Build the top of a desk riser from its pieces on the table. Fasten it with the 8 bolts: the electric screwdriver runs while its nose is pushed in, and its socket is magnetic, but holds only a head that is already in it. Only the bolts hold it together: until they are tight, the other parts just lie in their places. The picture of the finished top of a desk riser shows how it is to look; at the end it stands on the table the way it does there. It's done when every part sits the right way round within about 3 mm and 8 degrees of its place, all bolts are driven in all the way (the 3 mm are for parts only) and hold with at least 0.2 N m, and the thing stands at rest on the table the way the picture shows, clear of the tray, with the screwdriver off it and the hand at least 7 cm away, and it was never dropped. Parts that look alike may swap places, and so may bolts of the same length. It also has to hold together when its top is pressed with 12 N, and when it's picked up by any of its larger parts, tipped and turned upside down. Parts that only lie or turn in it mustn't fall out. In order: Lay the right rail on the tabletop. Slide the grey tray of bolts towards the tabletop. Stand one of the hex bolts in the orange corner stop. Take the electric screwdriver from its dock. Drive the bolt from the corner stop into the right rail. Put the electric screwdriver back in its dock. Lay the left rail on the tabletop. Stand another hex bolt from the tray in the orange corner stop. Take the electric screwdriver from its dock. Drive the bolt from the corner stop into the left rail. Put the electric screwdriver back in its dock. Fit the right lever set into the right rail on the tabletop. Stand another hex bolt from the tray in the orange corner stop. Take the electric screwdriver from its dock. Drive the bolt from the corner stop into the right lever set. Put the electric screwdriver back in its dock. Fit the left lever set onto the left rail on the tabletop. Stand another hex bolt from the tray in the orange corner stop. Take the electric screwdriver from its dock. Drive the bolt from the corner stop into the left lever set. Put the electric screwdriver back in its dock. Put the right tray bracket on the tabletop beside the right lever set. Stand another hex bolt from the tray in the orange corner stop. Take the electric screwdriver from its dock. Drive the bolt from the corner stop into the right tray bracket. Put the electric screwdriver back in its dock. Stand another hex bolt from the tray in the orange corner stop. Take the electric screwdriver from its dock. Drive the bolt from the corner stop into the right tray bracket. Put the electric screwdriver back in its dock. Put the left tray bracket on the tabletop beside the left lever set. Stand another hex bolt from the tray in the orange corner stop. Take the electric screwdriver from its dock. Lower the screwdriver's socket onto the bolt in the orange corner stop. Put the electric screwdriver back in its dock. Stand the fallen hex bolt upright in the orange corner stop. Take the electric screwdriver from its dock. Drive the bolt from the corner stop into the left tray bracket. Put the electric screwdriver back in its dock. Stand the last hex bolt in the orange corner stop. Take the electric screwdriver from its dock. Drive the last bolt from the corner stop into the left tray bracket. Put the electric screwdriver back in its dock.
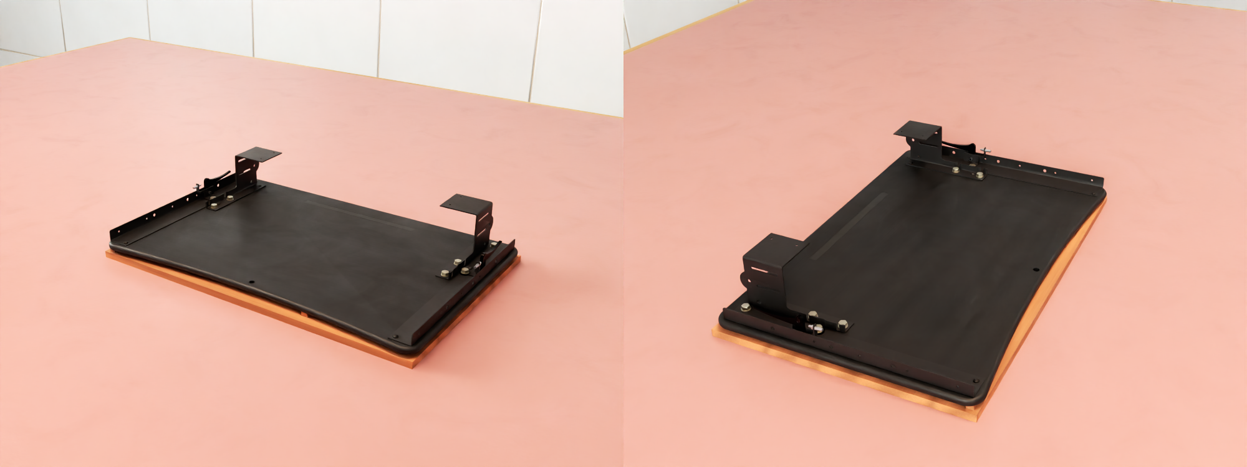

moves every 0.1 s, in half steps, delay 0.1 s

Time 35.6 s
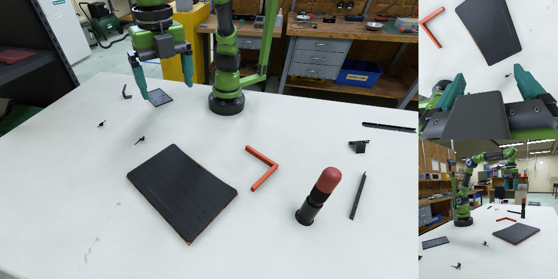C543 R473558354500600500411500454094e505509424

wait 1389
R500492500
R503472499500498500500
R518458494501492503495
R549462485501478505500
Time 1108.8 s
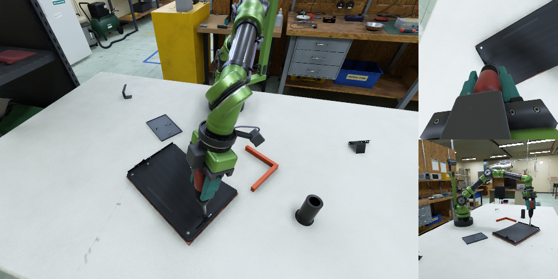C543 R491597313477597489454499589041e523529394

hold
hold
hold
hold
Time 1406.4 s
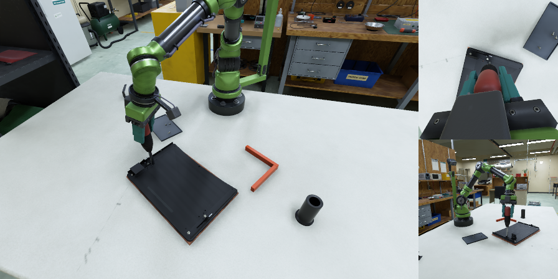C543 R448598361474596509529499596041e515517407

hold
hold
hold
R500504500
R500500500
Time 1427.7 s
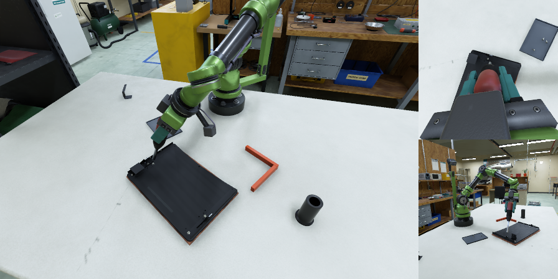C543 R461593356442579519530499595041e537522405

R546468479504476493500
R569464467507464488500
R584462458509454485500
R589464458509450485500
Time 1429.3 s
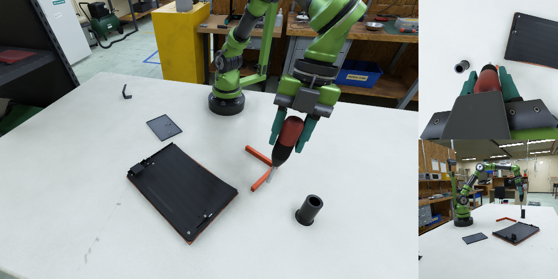C543 R537574321484596477406493533041e538517413

R592500460502446492500
R579502466502452492500
R559508475501464494500
R535514484500478496500
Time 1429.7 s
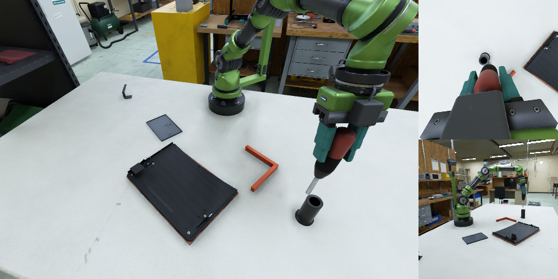C543 R556574313500597477400498495041e540524404

R519512493499488497500
hold
hold
R500498500
hold
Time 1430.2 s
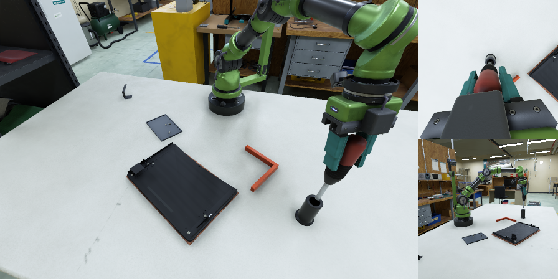C543 R560577312503597476401500487041e540527401

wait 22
R500502500
R499514502
R498530503
R499544502
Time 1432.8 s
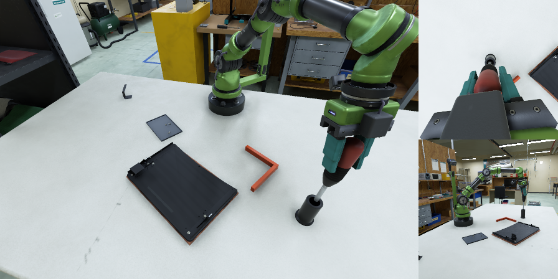C543 R560579312503597476401500487041e540527401

R500554500
R500558500
R499552502
R500540500
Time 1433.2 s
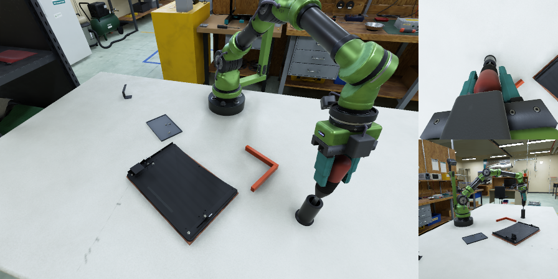C543 R560592312503597476401500487041e541527401

R500528500
R499520502
R500516500
R500516500
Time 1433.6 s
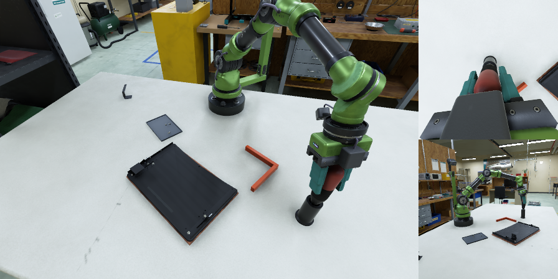C543 R560598312503597476401500487041e541528400

R500514500
hold
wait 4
R500502500498498499517
hold
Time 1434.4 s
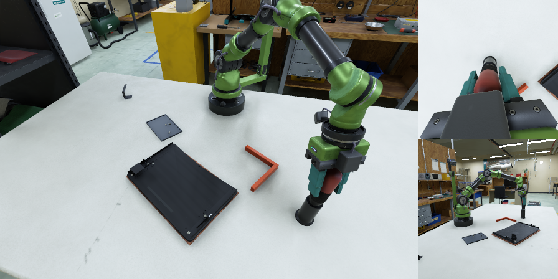C543 R560600312503597476401500487041e542528400

R500502500500500500500
hold
hold
hold
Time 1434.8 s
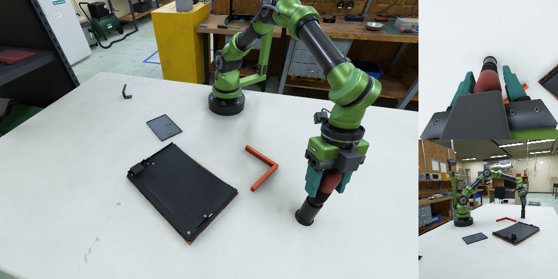C543 R560600312503597476401500487058e542528400

R500498500
R500484500
R500466500
R498448499
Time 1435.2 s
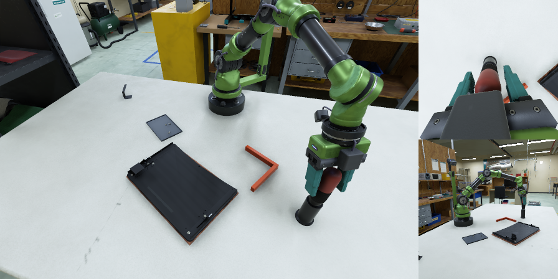C543 R560598312503597476401500487058e541528400

R498438499
R500440500
R500448500
R500462500
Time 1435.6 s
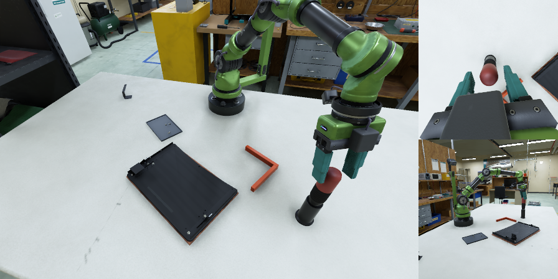C543 R560585312503597476401500487058e540526402

R500474500
R500486500
hold
hold
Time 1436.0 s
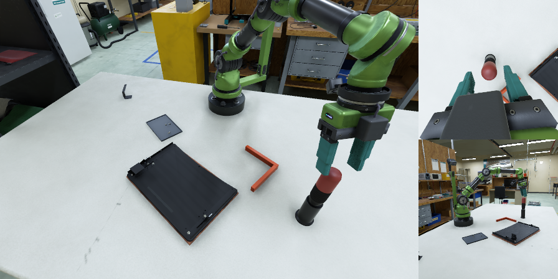C543 R560580312503597476401500487058e540526402

hold
Re490498497
hold
hold
hold
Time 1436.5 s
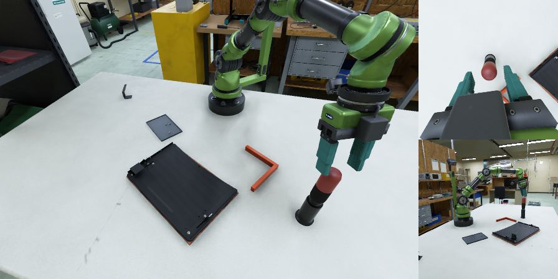C543 R560581312503597476401500487058e539526401

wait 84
R496490502500502500500
R488476509500504500497
R468478522503510499507
R443498540504518500504
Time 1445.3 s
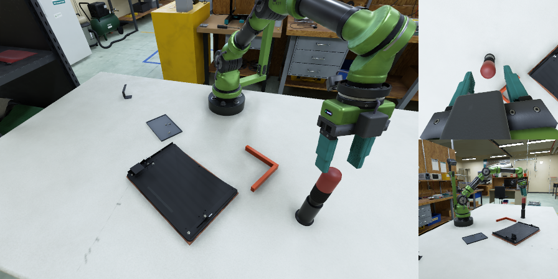C543 R559578313503597476401500488058e538525402

R425512550504522500500
R421514557505524499490
R420516559505524499500
R419520556506524501489
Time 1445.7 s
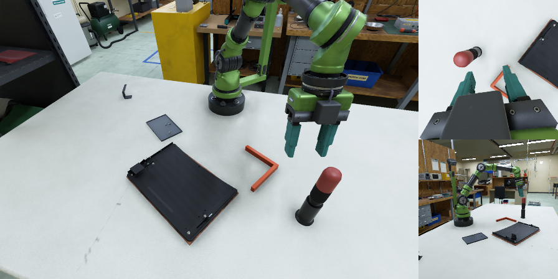C543 R544579323500598479400501504055e533516412

R420522554507526500500
R419524556505526499485
R421524560505524499500
R425524562505524499497
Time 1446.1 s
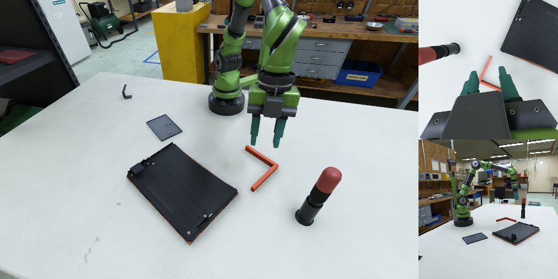C543 R526584336497598483403501523040e526510422

R428526561505524499500
R428528561505524499496
R430530561505524499500
R434530563505524499497
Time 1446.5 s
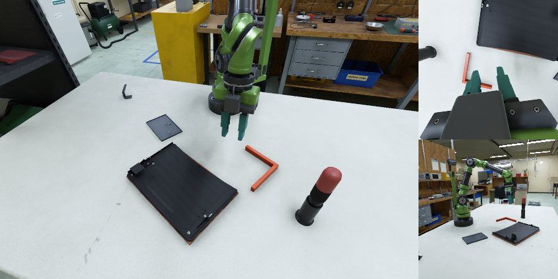C543 R509590349496599487409501540033e521506430

R434530563505526499500
R435532561505524499496
R437534562504524498500
R437534562504524498497
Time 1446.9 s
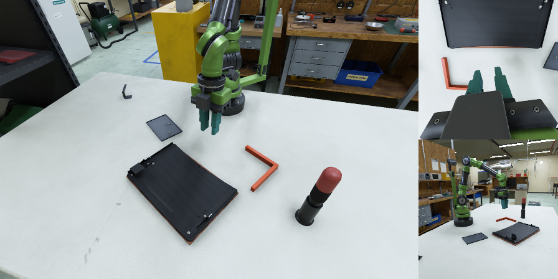C543 R495597363495600491418501557026e517505435

R437536565504524498500
R438542568504524498500
R441546567504524498500
R442548565504524498500
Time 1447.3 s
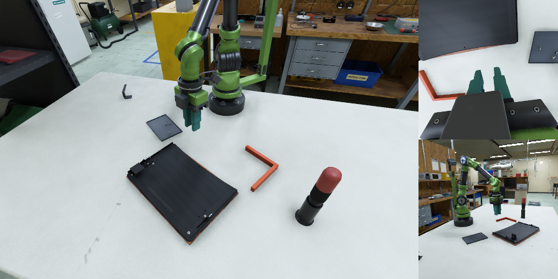C543 R481605377496600495430501571023e514504437

R443548566504524498500
R445548567504524498500
R448548562504524498500
R453546558504522498500
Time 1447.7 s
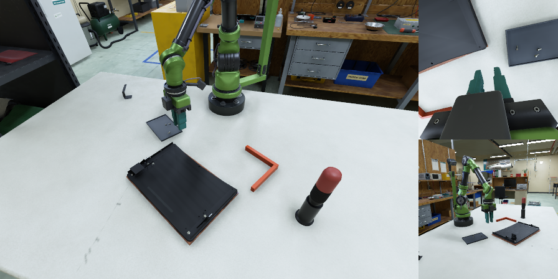C543 R468616392498600498444501583023e511506432

R460542551504518498500
R469538540502514497500
R482534526501510498500
R493532512
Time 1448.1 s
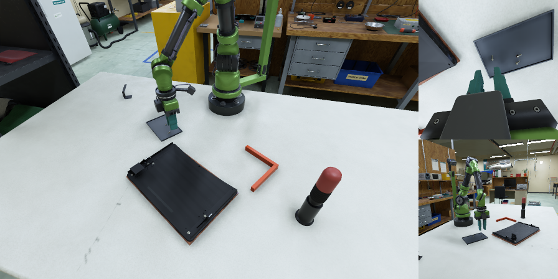C543 R459626403501600500457500590023e505509424

R499522502
R500508500
hold
hold
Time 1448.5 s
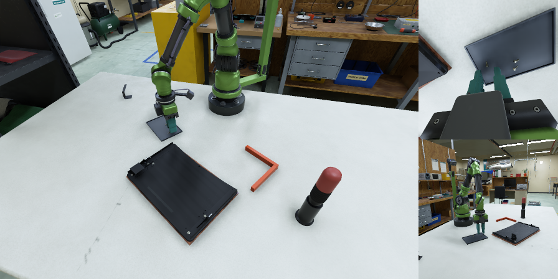C543 R458630405500600500459500591023e503511420

hold
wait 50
R500502500503502495495
R500504500509504482500
R500504500510504471490
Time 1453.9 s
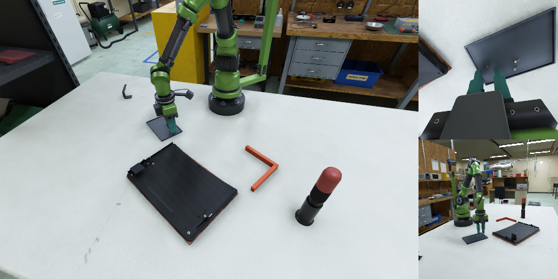C543 R458630405504600502459499591023e502511420

R500504500513506468500
R501508498512504472490
R501512498508502479500
R500512500505502489500
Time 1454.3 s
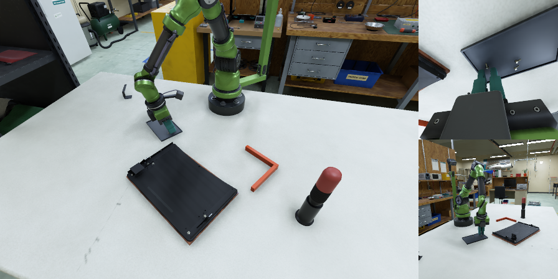C543 R458632404525596511462500593011e495517412

R500510500
R500506500
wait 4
R500504500500500500500
hold
R500502500
R500500500500500500497
hold
hold
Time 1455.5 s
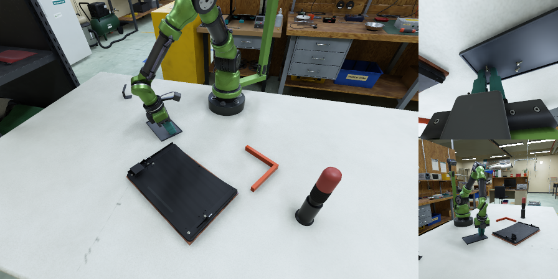C543 R458633405529595512463500593011e492520409

R500500500499500502508
R500500500499500502497
R500500500500500500500
R500498500
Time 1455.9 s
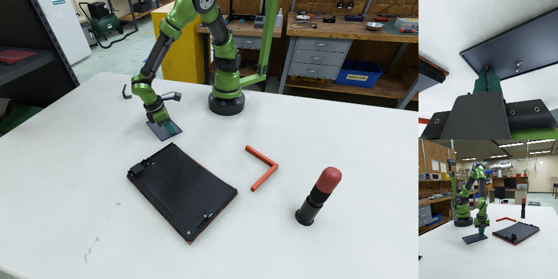C543 R458633404529595511463500593007e492520410

R498488499
R498480499
R500486500
hold
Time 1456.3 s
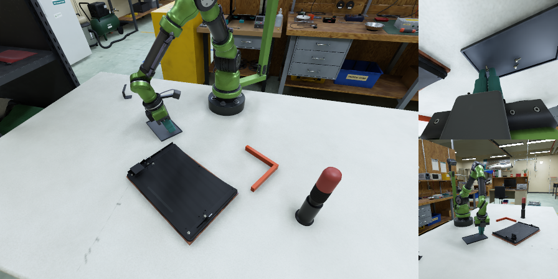C543 R458630404529595511463500593006e493519411

hold
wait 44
R500498500
R508488495498502499500
R518472490495504497500
